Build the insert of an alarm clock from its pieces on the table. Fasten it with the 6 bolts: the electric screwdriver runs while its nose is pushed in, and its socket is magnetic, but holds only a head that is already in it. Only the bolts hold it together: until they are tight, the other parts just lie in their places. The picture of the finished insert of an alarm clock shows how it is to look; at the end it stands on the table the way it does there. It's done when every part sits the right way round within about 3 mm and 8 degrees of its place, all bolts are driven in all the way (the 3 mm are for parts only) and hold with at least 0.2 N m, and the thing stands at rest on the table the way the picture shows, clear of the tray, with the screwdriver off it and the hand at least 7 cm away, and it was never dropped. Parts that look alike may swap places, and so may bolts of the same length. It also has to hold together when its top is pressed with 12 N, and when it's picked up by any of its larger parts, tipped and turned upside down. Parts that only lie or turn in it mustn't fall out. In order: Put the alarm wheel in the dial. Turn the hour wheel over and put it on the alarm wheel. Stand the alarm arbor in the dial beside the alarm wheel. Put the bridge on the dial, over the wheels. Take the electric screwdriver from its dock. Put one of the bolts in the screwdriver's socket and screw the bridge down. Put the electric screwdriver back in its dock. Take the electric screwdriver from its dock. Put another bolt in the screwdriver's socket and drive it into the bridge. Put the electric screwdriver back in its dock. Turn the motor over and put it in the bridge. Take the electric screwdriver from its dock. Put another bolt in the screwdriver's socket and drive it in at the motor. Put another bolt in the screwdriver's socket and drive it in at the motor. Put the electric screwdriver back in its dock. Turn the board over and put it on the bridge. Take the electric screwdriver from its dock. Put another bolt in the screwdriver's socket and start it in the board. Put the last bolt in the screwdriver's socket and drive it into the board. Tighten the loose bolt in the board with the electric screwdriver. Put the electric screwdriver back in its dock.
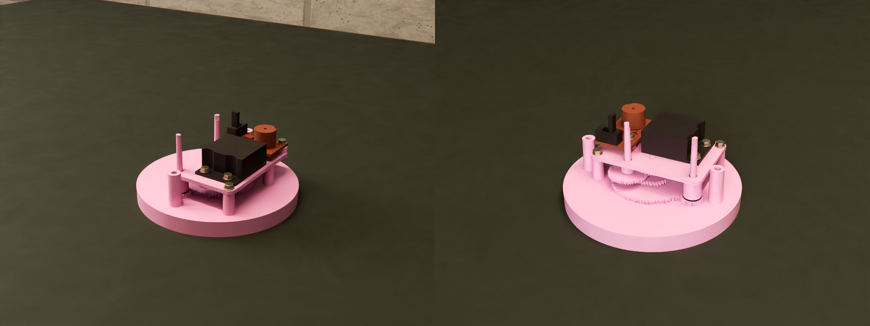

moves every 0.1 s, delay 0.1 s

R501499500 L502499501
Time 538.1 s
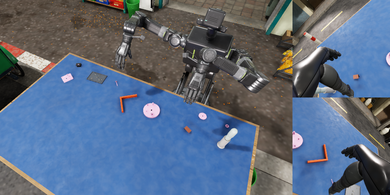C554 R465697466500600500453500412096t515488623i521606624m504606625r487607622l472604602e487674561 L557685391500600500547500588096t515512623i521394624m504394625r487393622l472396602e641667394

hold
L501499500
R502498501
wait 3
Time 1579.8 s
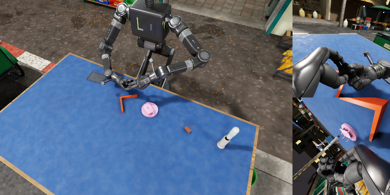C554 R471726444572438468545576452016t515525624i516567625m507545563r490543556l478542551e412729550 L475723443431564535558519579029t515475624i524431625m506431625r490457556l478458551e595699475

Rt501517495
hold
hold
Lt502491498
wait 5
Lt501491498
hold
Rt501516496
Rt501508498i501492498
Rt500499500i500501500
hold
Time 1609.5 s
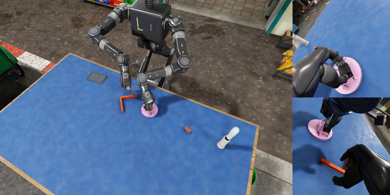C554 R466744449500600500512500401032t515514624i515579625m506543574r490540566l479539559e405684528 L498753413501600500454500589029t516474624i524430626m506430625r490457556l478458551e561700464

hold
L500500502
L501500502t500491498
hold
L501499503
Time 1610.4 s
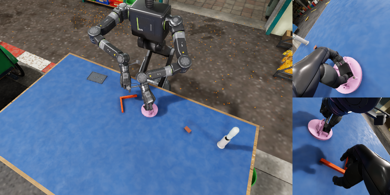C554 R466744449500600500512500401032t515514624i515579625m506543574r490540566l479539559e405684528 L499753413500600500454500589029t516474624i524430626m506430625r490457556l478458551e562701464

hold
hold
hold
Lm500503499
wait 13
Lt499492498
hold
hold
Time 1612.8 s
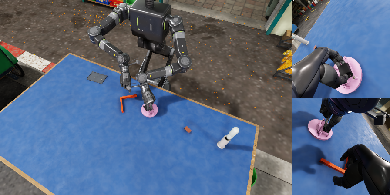C554 R466744449500600500512500401032t515514624i515579625m506543574r490540566l479539559e405684528 L499753413500600500454500589029t515474624i524430626m506430625r490457556l478458551e562701464

hold
Lt500492499
hold
hold
hold
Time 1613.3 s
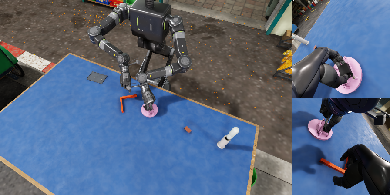C554 R466744449500600500512500401032t515514624i515579625m506543574r490540566l479539559e405684528 L499753414500600500454500589029t515474624i524431626m506430624r490457556l478458551e562701464

hold
Lt501492498
Lm500503500
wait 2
Lm500504499
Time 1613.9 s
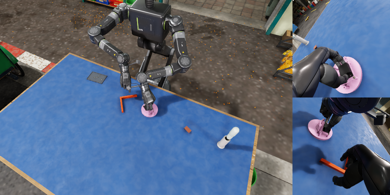C554 R466744449500600500512500401032t515514624i515579625m506543574r490540566l479539559e405684528 L499753414500600500454500589029t515474624i524430626m506430625r490457556l478458551e562701464

hold
hold
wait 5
L500499502499500500500
L500498503498500500500
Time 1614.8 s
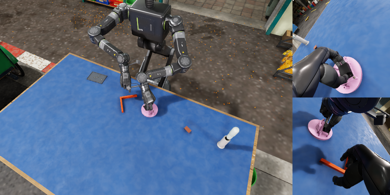C554 R466744449500600500512500401032t515514624i515579625m506543574r490540566l479539559e405684528 L499753414500600500454501589029t516474624i524430626m506430625r490457556l478458551e562701464

L500498502497501500500
hold
L499499501
L498499501
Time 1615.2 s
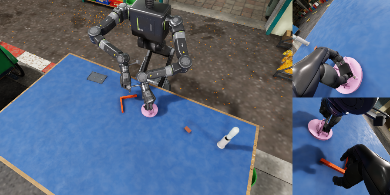C554 R466744449500600500512500401032t515514624i515579625m506543574r490540566l479539559e405684528 L499753414500600497455503589029t515474624i524431626m506430625r490457556l478458551e562701465

L498500500
L498500500
hold
L499500501
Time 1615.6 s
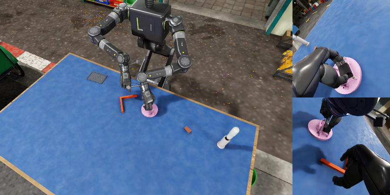C554 R466744449500600500512500401032t515514624i515579625m506543574r490540566l479539559e405684528 L498753413500600497455503589029t515474624i524431626m506430625r490457556l478458551e562701465

L500501501
hold
L501499502
L502499502
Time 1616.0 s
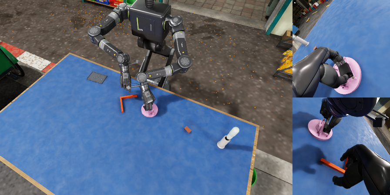C554 R466744449500600500512500401032t515514624i515579625m506543574r490540566l479539559e405684528 L498753414500600497455503589029t515474624i524431626m506430625r490457556l478458551e562701465

hold
L501499502
hold
hold
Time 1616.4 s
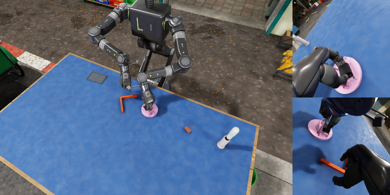C554 R466744449500600500512500401032t515514624i515579625m506543574r490540566l479539559e405684528 L499753414500600497455503589029t516474624i524431626m506430625r490457556l478458551e562701465

hold
hold
Lt501492498
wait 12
Li499505498
hold
hold
hold
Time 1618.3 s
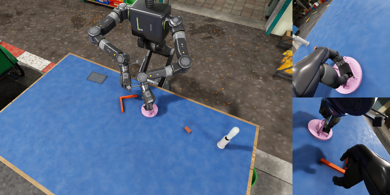C554 R466744449500600500512500401032t515514624i515579625m506543574r490540566l479539559e405684528 L499753414500600497455503589029t516474624i524430625m507430625r490457556l478458551e562701465

hold
hold
hold
hold
Li499505499
hold
hold
hold
hold
hold
Lt500493499
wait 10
Lm499504499
hold
hold
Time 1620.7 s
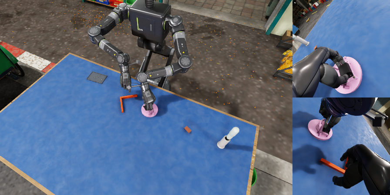C554 R466744449500600500512500401032t515514624i515579625m506543574r490540566l479539559e405684528 L499753414500600497455503589029t516474624i524430625m506430625r490457556l478458551e562701465

hold
Lt500496499i500502499m500502499
Lt501500500i501500500m501500500
Lt500501500i500499500m500499500
Lt500502500i500498500m500498500
Lt500502500i499498500m499498500
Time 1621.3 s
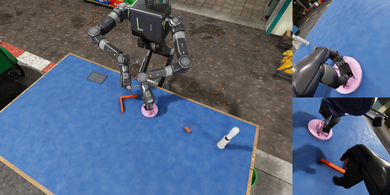C554 R466744449500600500512500401032t515514624i515579625m506543574r490540566l479539559e405684528 L499753414500600497455503589032t516476624i524429625m506429625r490457556l478458551e562701465

Lt500503500i500497500m500497500
Lt500505500m500497500r500501503l500501502
Lr500503506l501502505
Lt499503500r500503507l501502507
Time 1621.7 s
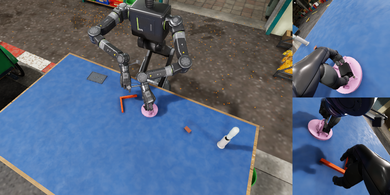C554 R466744449500600500512500401032t515514624i515579625m506543574r490540566l479539559e405684528 L499753414500600497455503589039t516480624i524426625m506425625r490458559l478460553e563701465

Li500499500r500501506
Lr500500504l500500504
L500497501r500500503l500500502
L500494501
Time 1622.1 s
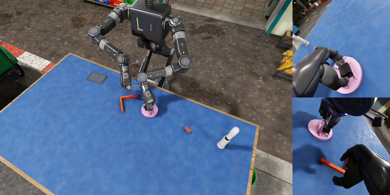C554 R466744449500600500512500401032t515514624i515579625m506543574r490540566l479539559e405684528 L499753414500600497455503589041t515481624i524425625m506425625r490460565l479461559e563701465

L500489501
L500484501e500491497
L500480501
L500475501
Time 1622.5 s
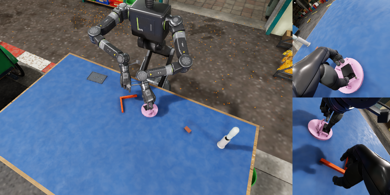C554 R466744449500600500512500401032t515514624i515579625m506543574r490540566l479539559e405684528 L499747414500600497455503589041t515481624i524425625m506425625r490460566l479461559e563698464

L500469501
L500468500
L499475500
L499484501
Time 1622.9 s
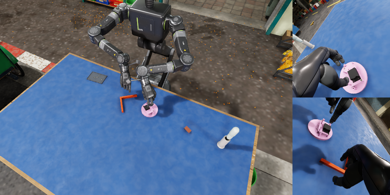C554 R466744449500600500512500401032t515514624i515579625m506543574r490540566l479539559e405684528 L499736413500600497455503589041t515481624i524425625m506425625r490460566l479461559e563694463

hold
hold
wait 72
R499498501 L501498502
R499496501 L506498505
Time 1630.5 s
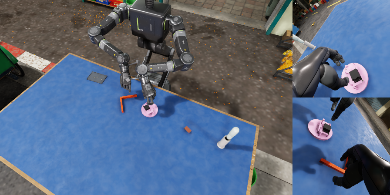C554 R466744449500600500512500401032t515514624i515579625m506543574r490540566l479539559e405684528 L499735414500600497455503589041t515481624i524425625m506425625r490460566l479461559e563693462

R499493502 L513498509
R500490502 L521499513e522498503
R501488501 L528499516
R501486501 L535498519
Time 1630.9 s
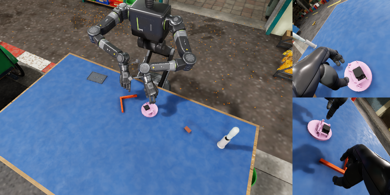C554 R466741449500600500512500401032t515514624i515579625m506543574r490540566l479539559e405683528 L506735417500600497455503589041t515481624i524425625m506425625r490460566l479461559e572693464

R500485501 L538497521
R499486501e500490500 L536497520
R500488501 L530498517
R500491501 L522499512
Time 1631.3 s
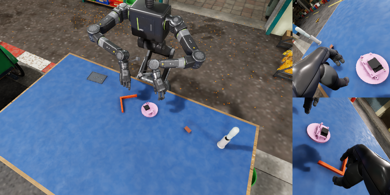C554 R466736449500600500512500401032t515514624i515579625m506543574r490540566l479539559e405679528 L521734425500600496455503589041t515481624i524425625m506425625r490460566l479461559e588692469

R500494501 L513500508
L505499504
L501498502
R500499501
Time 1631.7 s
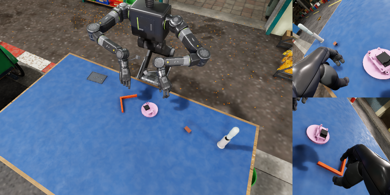C554 R466734449500600500512500401032t515514624i515579625m506543574r490540566l479539559e405679528 L526734427500600497455503589041t515481624i524425625m506425625r490460566l479461559e591691471

hold
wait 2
B500502500
B500507500
B501513500
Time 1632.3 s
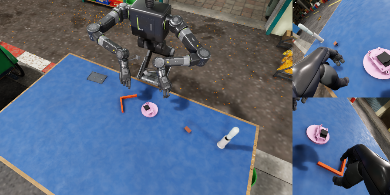C554 R467734449500600500512500401032t515514624i515579625m506543574r490540566l479539559e406679527 L526734427501600497455503589041t515481624i524425625m506425625r490460566l479461559e593691470

B502519500
R502499500 B502525500
B502531500
B502535500
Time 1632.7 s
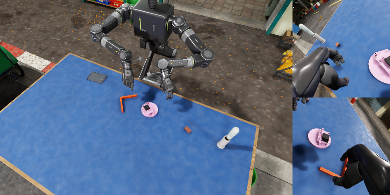C554 R475734444500600500512500401032t515514624i515579625m506543574r490540566l479539559e415679521 L534734422501600497455503589041t515481624i524425625m506425625r490460566l479461559e602691465

B502540500
B503544500
B503548500
B503552500
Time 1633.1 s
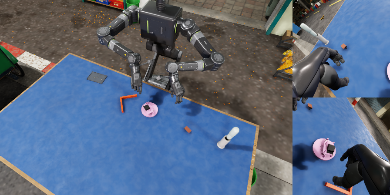C554 R491734435500600500512500401032t515514624i515579625m506543574r490540566l479539559e432679511 L550734413500600497455503589041t515481624i524425625m506425625r490460566l479461559e618691455

B504555500
B504559500
B504561500
B504562500
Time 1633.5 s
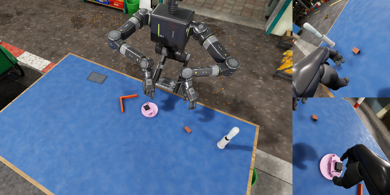C554 R512734422500600500512500401032t515514624i515579625m506543574r490540566l479539559e454679498 L572734400500600497455503589041t515481624i524425625m506425625r490460566l479461559e640691442

B504564500
B504564500
B504564500
B504564500
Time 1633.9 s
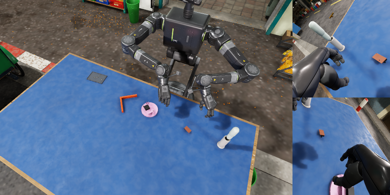C554 R537734407500600500512500401032t515514624i515579625m506543574r490540566l479539559e478679484 L596734386500600497455503589041t515481624i524425625m506425625r490460566l479461559e665691427

B504563499
B504562500
B504559500
B504557500
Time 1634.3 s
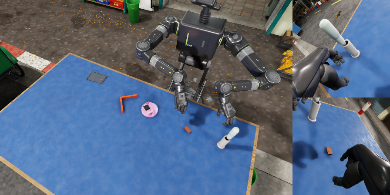C554 R561734393500600500512500401032t515514624i515579625m506543574r490540566l479539559e501679470 L620734371500600497455503589041t515481624i524425625m506425625r490460566l479461559e688691413

B504554500
B503550500
B503546500
B503541500
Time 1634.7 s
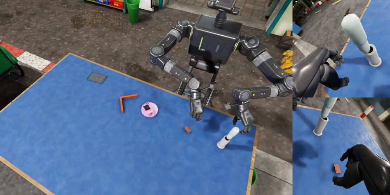C554 R581734381500600500512500401032t515514624i515579625m506543574r490540566l479539559e521679458 L640734359500600497455503589041t515481624i524425625m506425625r490460566l479461559e707691402

B503536500
B502532500
B502527500
B501522500
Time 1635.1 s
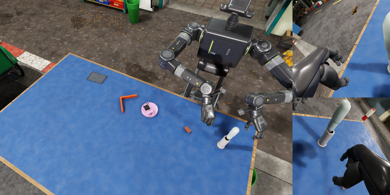C554 R594734373500600500512500401032t515514624i515579625m506543574r490540566l479539559e533679451 L653734351500600497455503589041t515481624i524425625m506425625r490460566l479461559e720691394

B501516500
B501510500
hold
hold
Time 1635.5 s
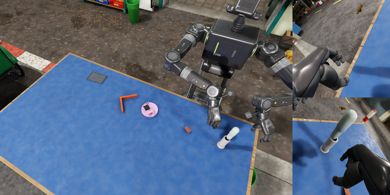C554 R600734370500600500512500401032t515514624i515579625m506543574r490540566l479539559e537679449 L659734348500600497455503589041t515481624i524425625m506425625r490460566l479461559e724691391

hold
hold
hold
hold
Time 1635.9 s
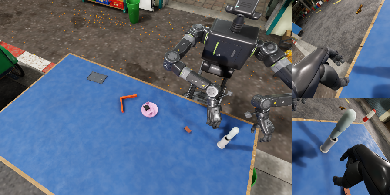C554 R599734370500600500512500401032t515514624i515579625m506543574r490540566l479539559e538679448 L658734348500600497455503589041t515481624i524425625m506425625r490460566l479461559e724691392

hold
hold
hold
hold
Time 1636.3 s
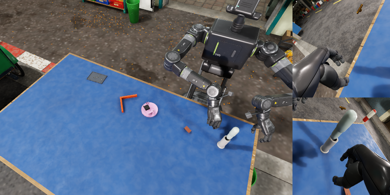C554 R599734370500600500512500401032t515514624i515579625m506543574r490540566l479539559e537679448 L659734348500600497455503589041t515481624i524425625m506425625r490460566l479461559e724691392

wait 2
Lt505498501m500499500
Lt529485498i499497496m500498498r500499504l500500501
Lt548463486i499500489m500495495r499495515l498500507
Lt547444468i499495483m499493489r497482528l494491521
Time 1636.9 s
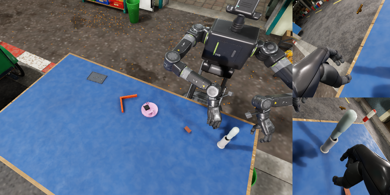C554 R599734370500600500512500401032t515514624i515579625m506543574r490540566l479539559e537679448 L659734348500600497455503589029t544468623i523425620m506423623r490459571l479461561e724691392

Lt521438459i500495485r497471532l491480525
Lt501455466m499493495r498472523l489477522
Lt498480483m500497496l492483511
Lt496493495r500489504l498490505
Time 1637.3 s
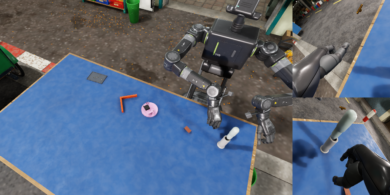C554 R599734370500600500512500401032t515514624i515579625m506543574r490540566l479539559e537679448 L659734348500600497455503589000t567407581i523420605m505416613r487429604l469438589e724691392

Lt498498499r500493502l499494502
hold
hold
hold
hold
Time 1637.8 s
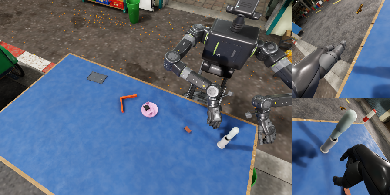C554 R599734370500600500512500401032t515514624i515579625m506543574r490540566l479539559e537679448 L659734348500600497455503589000t565405580i523420605m505416611r487422606l468432591e724691392

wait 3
R499499502 L499498501500500501500
R497499502500501500500 L498497500500501503500
R495499504500502500500 L496496499499503507500
R493499506500502500500 L495495498499505511500
R491498508500503500500 L494493498499506514500
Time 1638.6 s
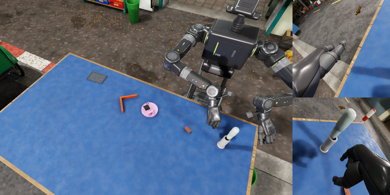C554 R598734371500600500510500401032t515514624i515579625m506543574r490540566l479539559e536679449 L657733347491600497459499591000t565405580i523420605m505416611r487422606l468432591e727691393

R489498508500504500500 L493492497499507517500
R487498509500504500500 L492491495499508518500
R485498510500505500500 L492492495499508518500
R482498511500506500500 L491493495498508518500
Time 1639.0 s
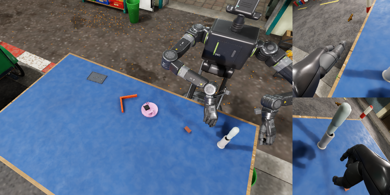C554 R593734374500600500505500400032t515514624i515579625m506543574r490540566l479539559e532679453 L653730345470595498469492595000t565405580i523420605m505416611r487422606l468432591e735689399

R480498513500506500500 L491493496498508519500
R480498514500506500500 L491493496499507519500
R481498515500507500500e488496512 L492493496499507518500
R482498515500507500500 L492493496499508518500
